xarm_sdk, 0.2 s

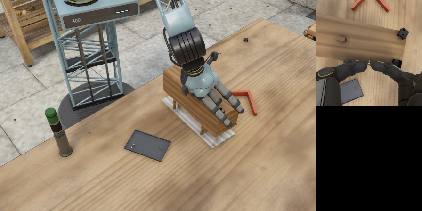R 764 246 935, -9 35 -93, 93 35 5, 7, tips 0 -16 157, 30 125 157, 0 14 161, -30 123 159. Base. Camera 1377 -184 1638, -65 28 -71, 39 92 0
arm.set_servo_cartesian([764.1, 245.9, 934.7, 177.2, -21.3, 111.7])
arm.set_gripper_position(41)
arm.move_thumb(0.0, -16.5, 157.4)
arm.move_index(30.3, 124.7, 156.8)
arm.move_middle(0.0, 14.2, 160.5)
arm.move_ring(-30.3, 122.5, 159.0)
base.move(0.0, 0.0, 0.0)

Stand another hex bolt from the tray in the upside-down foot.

arm.set_servo_cartesian([765.0, 243.3, 935.1, 176.6, -35.8, 110.6])
arm.set_gripper_position(43)
arm.move_thumb(0.0, -16.7, 157.5)
arm.move_index(30.3, 124.8, 156.7)
arm.move_middle(0.0, 14.2, 160.4)
arm.move_ring(-30.3, 125.2, 156.3)
